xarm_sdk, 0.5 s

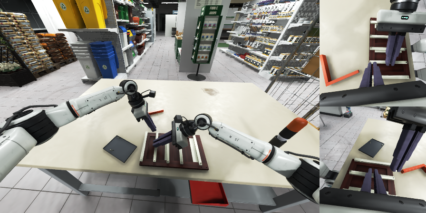R 468 46 38, 0 75 -66, 100 1 0, 9. L 540 66 67, -4 -38 -92, -98 -15 11, 6. Base. Head 4 38. Camera 156 6 519, 79 5 -61, 7 -100 0
right.set_servo_cartesian([467.5, 46.2, 38.1, 179.7, -48.4, 90.5])
right.set_gripper_position(59)
left.set_servo_cartesian([539.7, 66.3, 67.3, 173.4, -21.8, -78.8])
left.set_gripper_position(41)
base.move(0.0, 0.0, 0.0)
head.move(4.0, 37.9)

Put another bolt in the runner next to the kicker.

right.set_servo_cartesian([467.3, 45.7, 35.2, 180.0, -48.1, 90.3])
right.set_gripper_position(63)
left.set_servo_cartesian([547.6, 54.9, 51.8, 179.9, -22.9, -89.2])
left.set_gripper_position(1)
base.move(0.0, -0.1, 0.0)
